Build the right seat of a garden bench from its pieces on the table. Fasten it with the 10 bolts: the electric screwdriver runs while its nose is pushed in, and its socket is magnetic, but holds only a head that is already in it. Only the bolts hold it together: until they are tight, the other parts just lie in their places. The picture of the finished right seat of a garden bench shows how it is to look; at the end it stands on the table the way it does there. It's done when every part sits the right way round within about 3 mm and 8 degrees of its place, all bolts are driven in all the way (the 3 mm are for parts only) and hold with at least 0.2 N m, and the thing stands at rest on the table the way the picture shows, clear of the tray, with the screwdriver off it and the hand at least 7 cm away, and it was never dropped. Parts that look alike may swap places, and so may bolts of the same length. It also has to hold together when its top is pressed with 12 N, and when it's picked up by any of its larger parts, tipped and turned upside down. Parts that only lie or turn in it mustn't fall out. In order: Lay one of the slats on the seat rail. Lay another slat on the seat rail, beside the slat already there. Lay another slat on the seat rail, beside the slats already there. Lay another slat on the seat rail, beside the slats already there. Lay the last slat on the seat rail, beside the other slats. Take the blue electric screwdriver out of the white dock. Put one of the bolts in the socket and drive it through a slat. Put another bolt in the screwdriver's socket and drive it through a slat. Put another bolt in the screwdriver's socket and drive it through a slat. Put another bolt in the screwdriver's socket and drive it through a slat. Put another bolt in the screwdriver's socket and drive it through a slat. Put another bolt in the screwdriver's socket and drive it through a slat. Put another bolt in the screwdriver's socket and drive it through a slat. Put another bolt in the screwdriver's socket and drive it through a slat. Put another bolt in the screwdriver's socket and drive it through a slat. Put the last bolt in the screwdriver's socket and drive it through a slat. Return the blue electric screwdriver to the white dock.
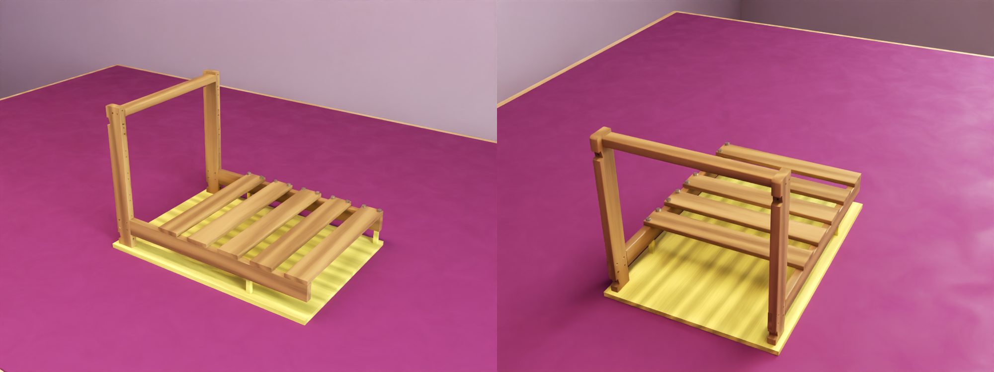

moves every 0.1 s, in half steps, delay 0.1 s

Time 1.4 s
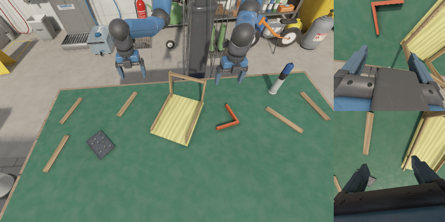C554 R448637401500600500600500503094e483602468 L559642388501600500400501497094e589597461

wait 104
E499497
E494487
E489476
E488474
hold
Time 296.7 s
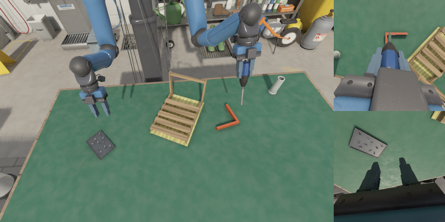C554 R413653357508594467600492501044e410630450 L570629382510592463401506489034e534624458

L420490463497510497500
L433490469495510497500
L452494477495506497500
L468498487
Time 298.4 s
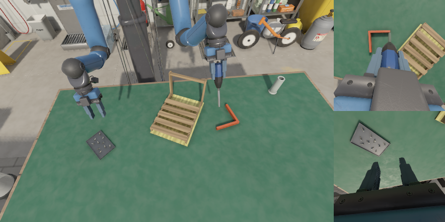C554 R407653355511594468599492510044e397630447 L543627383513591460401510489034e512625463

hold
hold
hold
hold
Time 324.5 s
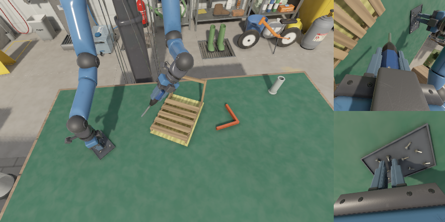C554 R395698337500600500454500589014e394622416 L472656381439577482427436476034e498629468

R498510499500502500500
R500508500
R500506500
R500506500
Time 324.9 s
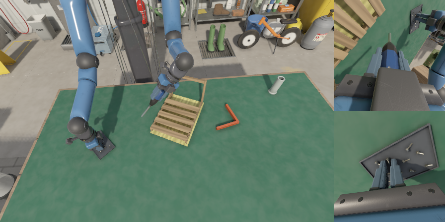C554 R395701337500600500455500589011e394621415 L472656381439577482427436476034e498629468

R499504502
R499504502500500500503
R497506501500500500503
R497508501500500500503
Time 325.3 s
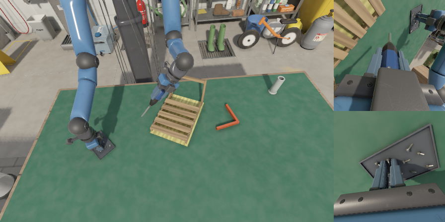C554 R395701337500600500455500589011e394621414 L472656381439577482427436476034e498629468

R497500501500500500503
R499500502500500500497
hold
R500500500
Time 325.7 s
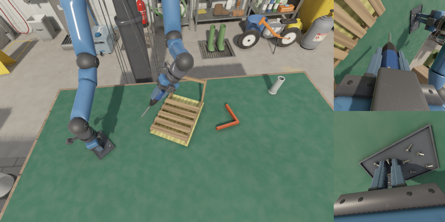C554 R395701337500600500455500589014e394621415 L472656381439577482427436476034e498629468

hold
hold
hold
hold
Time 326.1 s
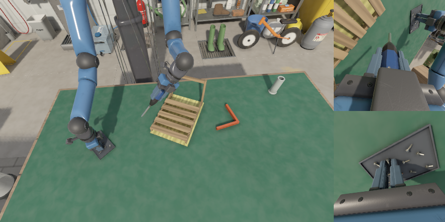C554 R395701337500600500455500589012e394621415 L472656381439577482427436476034e498629468

R502500501501500498497
hold
R500500500500500500497
hold
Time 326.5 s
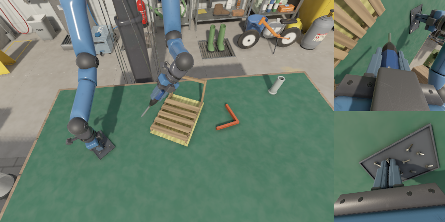C554 R395701337501600500455500589002e393621414 L472656381439577482427436476034e498629468

hold
R500490500
R500482500
R501478503
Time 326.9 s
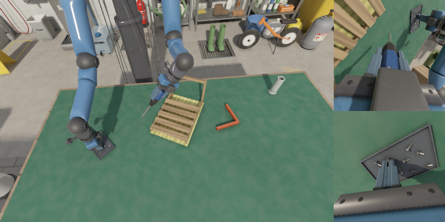C554 R395700337500600500455500589002e394621415 L472656381439577482427436476034e498629468

R501476503
R500484500
hold
hold
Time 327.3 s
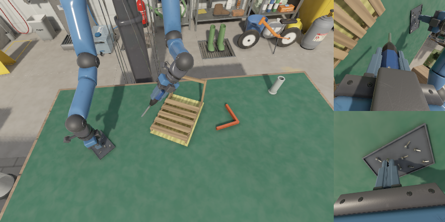C554 R395696337500600500455500589002e394622416 L472656381439577482427436476034e498629468

hold
hold
R499494502
R499486502
R504482506501506498500
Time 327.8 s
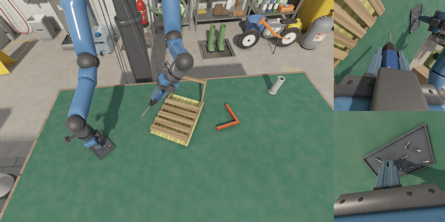C554 R395696337501600500455500589002e394622416 L472656381439577482427436476034e498629468

R515488511504520495500
R525494519504534493500
R532498525506548489500
R537498529508558488500
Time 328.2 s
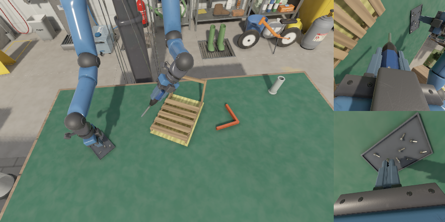C554 R398693339504600502468500595002e394623418 L472656381439577482427436476034e498629468

R535498527511562487500
R534498524513560487500
R533498522515560488500
R533500522514560490500
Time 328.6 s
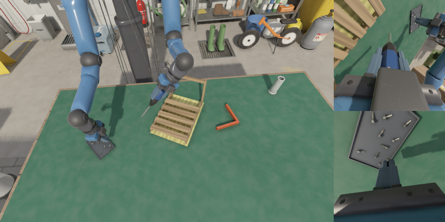C554 R406693345514599505513493599002e394625422 L472656381439577482427436476034e498629468

R532498524516560491500
R530496523518560489500
R529496520520560490500
R529496520522560491500
